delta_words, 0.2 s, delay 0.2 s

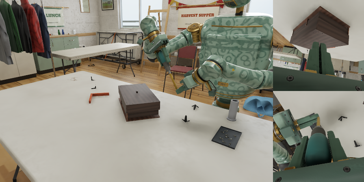R 138 193 877, 36 82 -44, -45 57 69, 34. L 199 316 802, -46 69 56, -77 0 -64, 2. Base. Camera 515, 0 36 93, 100 1 0

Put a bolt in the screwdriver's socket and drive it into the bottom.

R right 1 near 1 tipaway 0 close 10 L right 1 down 2 tipaway 0 open 12 B500500500
